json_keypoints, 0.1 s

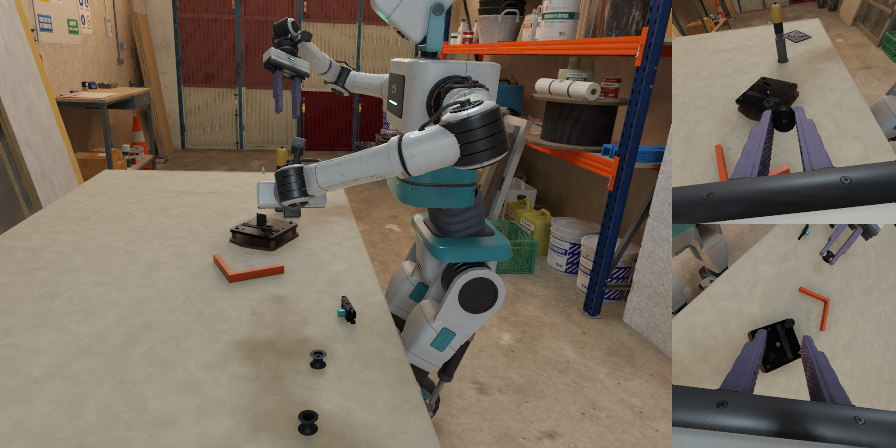R 411 -150 340, -4 58 -81, 82 48 30, 44. L 400 192 177, 6 -91 -40, -100 -7 1, 27. Base. Camera 381 1245 491, -8 -94 -32, -100 7 4
{"right": {"points": [415.3, -219.9, 437.3, 384.3, -165.5, 330.1, 437.1, -134.8, 349.5]}, "left": {"points": [393.5, 302.1, 225.0, 377.2, 190.8, 177.2, 423.7, 194.0, 176.7]}, "base": [0.0, 0.0, 0.000]}

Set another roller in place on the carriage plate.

{"right": {"points": [409.1, -179.3, 448.3, 378.6, -115.7, 346.1, 428.8, -84.4, 370.7]}, "left": {"points": [389.5, 280.6, 224.8, 386.8, 162.1, 203.8, 406.4, 163.9, 200.6]}}
